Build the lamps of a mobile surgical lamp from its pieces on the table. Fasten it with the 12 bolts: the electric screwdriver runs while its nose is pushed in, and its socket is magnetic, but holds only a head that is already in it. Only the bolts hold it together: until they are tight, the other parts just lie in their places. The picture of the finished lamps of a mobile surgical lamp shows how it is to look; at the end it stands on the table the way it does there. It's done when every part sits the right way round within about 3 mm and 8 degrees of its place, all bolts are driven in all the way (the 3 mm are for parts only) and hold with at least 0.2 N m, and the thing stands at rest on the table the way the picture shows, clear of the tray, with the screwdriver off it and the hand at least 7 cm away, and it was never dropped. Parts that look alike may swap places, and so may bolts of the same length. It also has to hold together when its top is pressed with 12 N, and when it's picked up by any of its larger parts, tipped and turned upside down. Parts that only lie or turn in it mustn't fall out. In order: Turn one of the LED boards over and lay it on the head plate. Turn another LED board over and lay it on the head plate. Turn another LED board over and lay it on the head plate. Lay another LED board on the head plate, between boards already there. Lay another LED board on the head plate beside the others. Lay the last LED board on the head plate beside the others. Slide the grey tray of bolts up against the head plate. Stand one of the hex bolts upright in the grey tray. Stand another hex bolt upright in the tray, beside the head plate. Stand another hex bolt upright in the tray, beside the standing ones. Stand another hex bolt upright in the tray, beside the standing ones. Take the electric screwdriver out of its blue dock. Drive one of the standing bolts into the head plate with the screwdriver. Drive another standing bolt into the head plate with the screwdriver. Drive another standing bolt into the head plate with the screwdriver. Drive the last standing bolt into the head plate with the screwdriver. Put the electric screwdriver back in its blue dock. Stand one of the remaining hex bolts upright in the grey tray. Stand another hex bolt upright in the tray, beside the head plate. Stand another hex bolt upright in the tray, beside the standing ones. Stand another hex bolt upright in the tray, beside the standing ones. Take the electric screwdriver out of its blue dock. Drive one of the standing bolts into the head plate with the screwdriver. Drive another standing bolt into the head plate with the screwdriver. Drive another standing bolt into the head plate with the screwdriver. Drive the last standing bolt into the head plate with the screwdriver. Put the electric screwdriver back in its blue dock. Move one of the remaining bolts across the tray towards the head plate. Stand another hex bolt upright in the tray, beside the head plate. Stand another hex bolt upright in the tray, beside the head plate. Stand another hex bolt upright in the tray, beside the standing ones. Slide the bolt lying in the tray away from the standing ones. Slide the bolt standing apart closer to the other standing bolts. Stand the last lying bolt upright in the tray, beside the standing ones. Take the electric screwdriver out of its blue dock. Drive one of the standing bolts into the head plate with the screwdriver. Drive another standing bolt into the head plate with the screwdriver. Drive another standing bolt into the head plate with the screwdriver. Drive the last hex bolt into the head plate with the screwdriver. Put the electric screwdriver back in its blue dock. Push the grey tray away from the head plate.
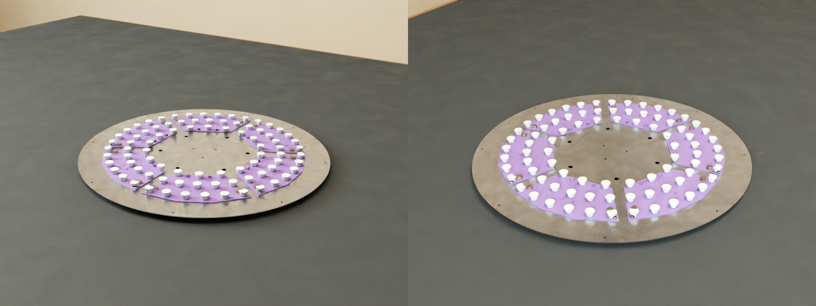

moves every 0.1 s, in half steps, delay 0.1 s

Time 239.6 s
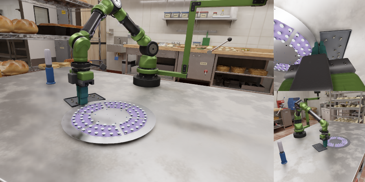C518 R448563402500600500427500568006e467462463

hold
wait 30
R500500500500500500503
hold
R500498500
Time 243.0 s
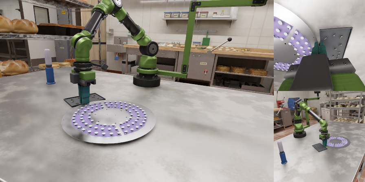C518 R449563402500600500427500568006e468461463

R500494500
R498486501501502498507
R495478505505510495500e496500507
R492476515511522487500
